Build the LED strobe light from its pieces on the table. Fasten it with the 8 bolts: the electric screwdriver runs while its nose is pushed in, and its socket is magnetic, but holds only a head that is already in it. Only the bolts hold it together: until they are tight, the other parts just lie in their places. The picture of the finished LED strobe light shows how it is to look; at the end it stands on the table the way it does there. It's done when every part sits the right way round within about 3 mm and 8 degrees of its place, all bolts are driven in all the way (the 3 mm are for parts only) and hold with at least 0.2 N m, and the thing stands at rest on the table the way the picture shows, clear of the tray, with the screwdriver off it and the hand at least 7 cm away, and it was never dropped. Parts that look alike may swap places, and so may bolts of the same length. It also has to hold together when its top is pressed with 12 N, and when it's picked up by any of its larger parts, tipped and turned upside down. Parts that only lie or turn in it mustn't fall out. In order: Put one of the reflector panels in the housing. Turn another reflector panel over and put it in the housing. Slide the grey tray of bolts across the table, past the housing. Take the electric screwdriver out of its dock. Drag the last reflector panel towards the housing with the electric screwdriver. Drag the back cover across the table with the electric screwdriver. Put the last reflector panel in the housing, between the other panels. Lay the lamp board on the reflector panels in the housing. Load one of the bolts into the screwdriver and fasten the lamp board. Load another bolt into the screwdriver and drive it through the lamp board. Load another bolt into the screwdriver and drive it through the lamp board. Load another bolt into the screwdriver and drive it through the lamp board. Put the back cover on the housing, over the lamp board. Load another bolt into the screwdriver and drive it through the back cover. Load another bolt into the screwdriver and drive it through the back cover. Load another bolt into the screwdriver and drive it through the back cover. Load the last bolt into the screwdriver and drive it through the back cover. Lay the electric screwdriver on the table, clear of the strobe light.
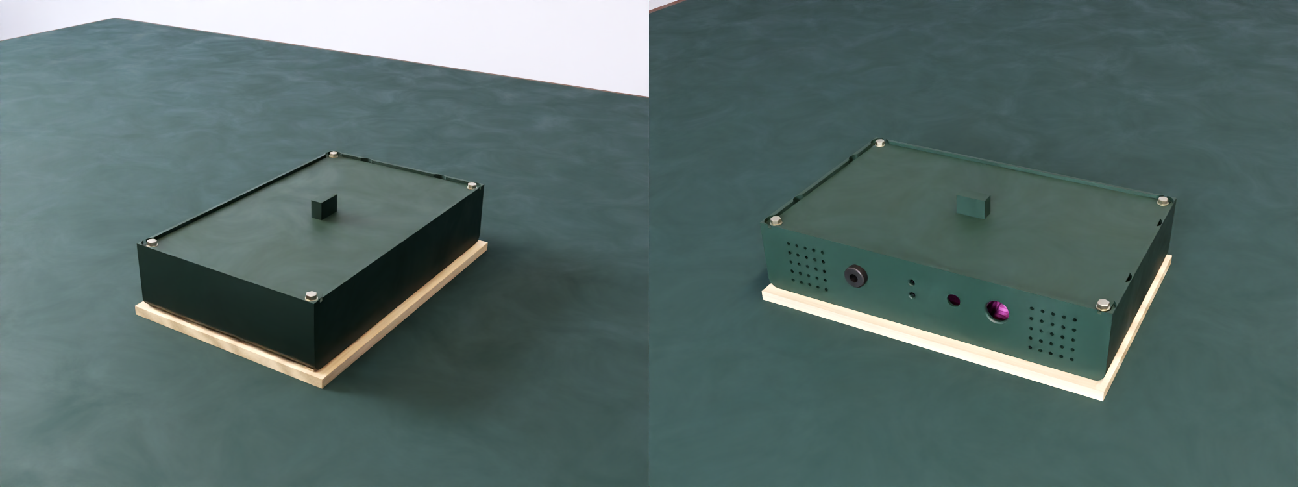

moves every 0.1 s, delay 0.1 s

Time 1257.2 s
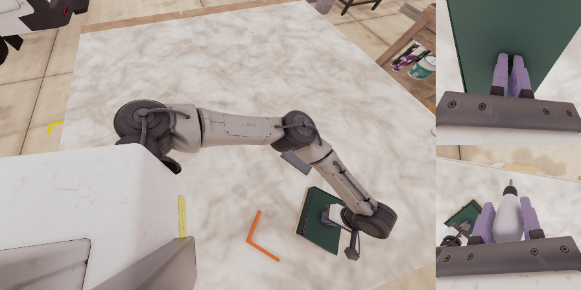C566 R580595168513598482418500442034e538545104 L605660244493600497412495548007e553593301

L503500501
L503499501
L503499500
L503500500
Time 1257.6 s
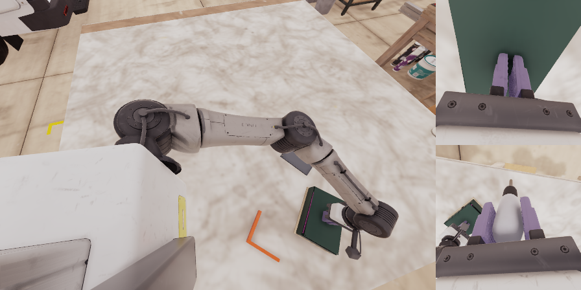C566 R580595168513598482418500442034e538545104 L606659244493600497412495548007e553593301

L503500500
L503500501
L502500501
L501502500500500499500
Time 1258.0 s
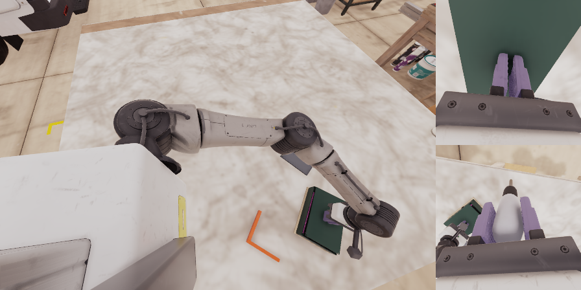C566 R580595168513598482418500442034e538545104 L607660245493600497412496548007e553593300

L501503500501500498500
L500503500501500498500
L500502500500500498500
L500502500
